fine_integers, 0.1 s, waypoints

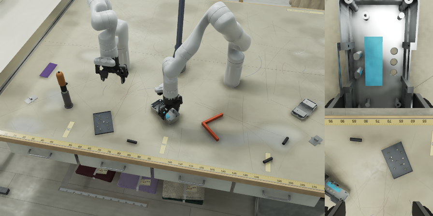R 498 -217 301, 0 0 -100, 0 -100 0, 85. L 412 36 36, 0 1 -100, -80 60 1, 85. Camera 1592 259 1328, -68 -15 -72, -21 98 -1
49800,-21685,30111,31404,-10,7,8534,41223,3638,3567,-14036,28101,106,8539

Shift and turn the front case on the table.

49796,-21693,30111,31405,-13,6,8534,41178,3626,3245,-14026,28106,94,8539
